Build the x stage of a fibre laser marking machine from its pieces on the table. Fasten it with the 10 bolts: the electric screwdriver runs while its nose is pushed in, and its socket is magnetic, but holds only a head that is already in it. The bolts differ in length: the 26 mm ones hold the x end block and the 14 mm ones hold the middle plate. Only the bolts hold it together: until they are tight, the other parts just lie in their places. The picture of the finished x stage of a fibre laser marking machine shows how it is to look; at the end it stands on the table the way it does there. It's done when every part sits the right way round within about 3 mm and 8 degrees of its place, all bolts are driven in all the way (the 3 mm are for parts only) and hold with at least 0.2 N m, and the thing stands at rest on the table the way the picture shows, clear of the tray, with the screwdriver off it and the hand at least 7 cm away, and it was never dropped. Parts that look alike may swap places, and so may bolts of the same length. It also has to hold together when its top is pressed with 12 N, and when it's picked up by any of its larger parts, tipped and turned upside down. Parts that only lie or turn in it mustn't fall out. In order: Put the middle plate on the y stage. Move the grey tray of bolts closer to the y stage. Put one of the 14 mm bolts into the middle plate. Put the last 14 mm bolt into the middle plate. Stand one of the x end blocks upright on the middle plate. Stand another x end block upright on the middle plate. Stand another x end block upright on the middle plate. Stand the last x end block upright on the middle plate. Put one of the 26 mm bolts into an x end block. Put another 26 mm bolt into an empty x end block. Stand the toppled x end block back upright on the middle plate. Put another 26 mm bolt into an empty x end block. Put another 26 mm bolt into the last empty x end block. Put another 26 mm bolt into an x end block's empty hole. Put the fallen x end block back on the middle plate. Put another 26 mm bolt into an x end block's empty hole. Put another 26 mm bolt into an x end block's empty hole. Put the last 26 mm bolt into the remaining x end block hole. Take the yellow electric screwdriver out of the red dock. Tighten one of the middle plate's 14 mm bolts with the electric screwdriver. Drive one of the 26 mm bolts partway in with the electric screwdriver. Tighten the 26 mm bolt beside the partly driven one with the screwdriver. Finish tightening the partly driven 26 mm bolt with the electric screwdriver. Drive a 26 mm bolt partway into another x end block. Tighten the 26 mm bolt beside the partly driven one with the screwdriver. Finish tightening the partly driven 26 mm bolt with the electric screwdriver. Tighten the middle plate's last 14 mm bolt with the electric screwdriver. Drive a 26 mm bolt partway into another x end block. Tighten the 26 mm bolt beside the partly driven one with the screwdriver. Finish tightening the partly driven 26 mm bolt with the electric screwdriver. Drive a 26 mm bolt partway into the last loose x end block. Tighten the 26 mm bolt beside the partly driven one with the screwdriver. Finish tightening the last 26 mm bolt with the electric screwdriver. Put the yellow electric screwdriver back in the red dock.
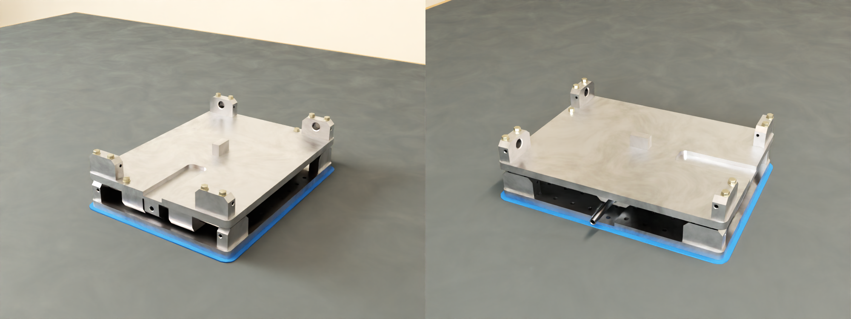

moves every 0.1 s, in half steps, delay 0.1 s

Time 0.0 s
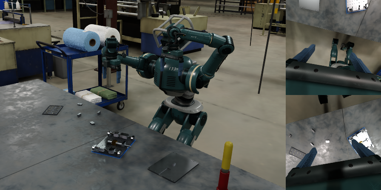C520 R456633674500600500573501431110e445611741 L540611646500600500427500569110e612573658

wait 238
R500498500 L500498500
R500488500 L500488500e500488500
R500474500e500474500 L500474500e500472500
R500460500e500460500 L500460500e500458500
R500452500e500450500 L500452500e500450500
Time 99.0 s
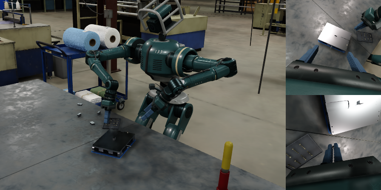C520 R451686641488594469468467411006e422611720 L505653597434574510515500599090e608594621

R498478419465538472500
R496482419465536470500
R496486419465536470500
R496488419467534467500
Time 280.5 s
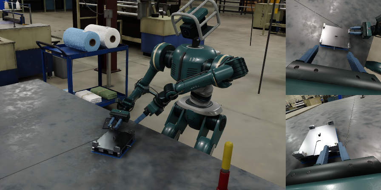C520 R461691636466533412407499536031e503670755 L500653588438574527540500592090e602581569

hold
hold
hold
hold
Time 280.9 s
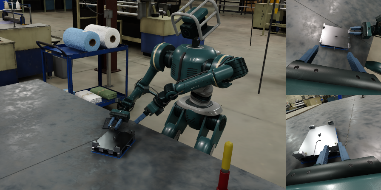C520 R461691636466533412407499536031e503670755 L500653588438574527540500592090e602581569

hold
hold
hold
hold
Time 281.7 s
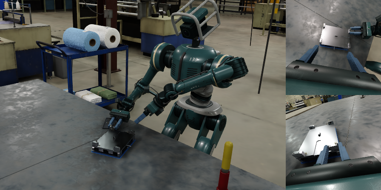C520 R461691636466533412407499536031e503670755 L500653588438574527540500592090e602581569

hold
hold
hold
hold
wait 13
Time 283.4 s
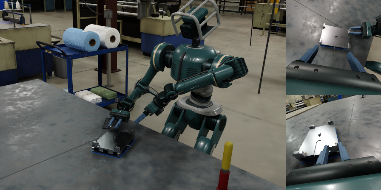C520 R461691636466533412407499536031e503670755 L500653588438574527540500592090e602581569

hold
hold
hold
hold
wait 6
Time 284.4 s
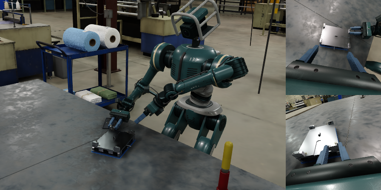C520 R461691636466533412407499536031e503670755 L500653588438574527540500592090e602581569

hold
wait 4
R500500500500500500515
R500500500500500500508
hold
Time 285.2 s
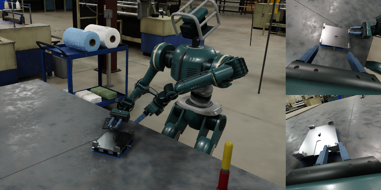C520 R461691636466533412407499536037e503670755 L500653588438574527540500592090e602581569

hold
hold
R500498502
R502494504
R503488506e510502505
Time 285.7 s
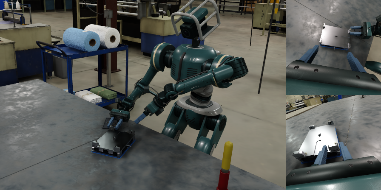C520 R461691636466533412407499536039e503669756 L500653588438574527540500592090e602581569

R505480511502500496503
R505474515503502490500e507498509
R500468518506504482493e508500505
R500470522511506471500e502500498
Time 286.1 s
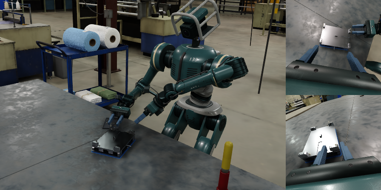C520 R462686639467536413407503537042e504669757 L500653588438574527540500592090e602581569

R497478528516508459492
R493488531519510452500
R486498535521514450497
R484504539523518450500
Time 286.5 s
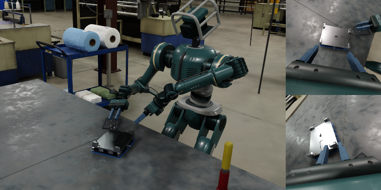C520 R461682645475556421415526545027e501667757 L500653588438574526540500592090e602581569

R482508540525520450496
R482512540527520452500
R482514540529522455496
R484516541530526457500
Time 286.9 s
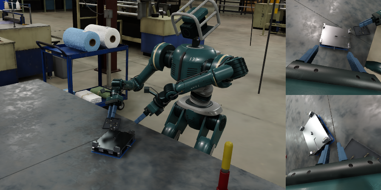C520 R457684654489576436436544563020e493664755 L500653588438574526540500592090e602581569

R484518543532528461496
R486520543534528463500
R488520541536530463497
R488520539536532465500
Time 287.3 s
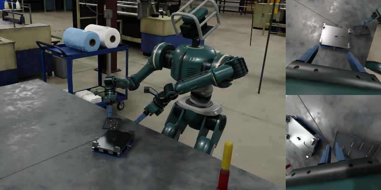C520 R454688663503590457465541584012e485661751 L500653588438574526540500592090e602581569

R488522537537532470500
R490526535539532474500e468480477
R493526533539530476500e459466486
R491524529534528479500e461462490
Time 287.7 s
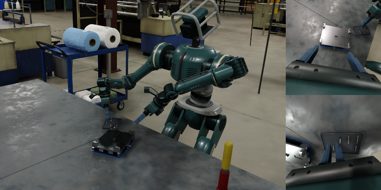C520 R452693671516597482495519598012e479658745 L500653588438574526540500592090e602581569

R494520521528522485500e469470489
R497514512519514492500
R499508506511508495500e491490493
R500504502504504498500
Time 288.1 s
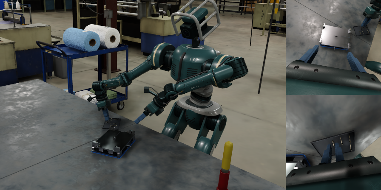C520 R451696675525597497511501599012e473652742 L500653588438574526540500592090e602581569

hold
hold
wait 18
R500502500
R500506500
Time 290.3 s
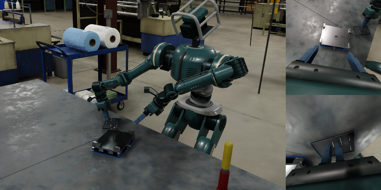C520 R451696675525597497512500599012e472651742 L500653588438574527540500592090e602581569

R500512498
R500516498
R500518498
R500516498
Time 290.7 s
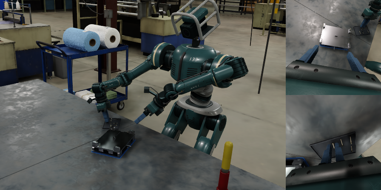C520 R451699675525597498512499599012e472652742 L500653588438574527540500592090e602581569

R500510500
R500506500
R498504500
R500504500
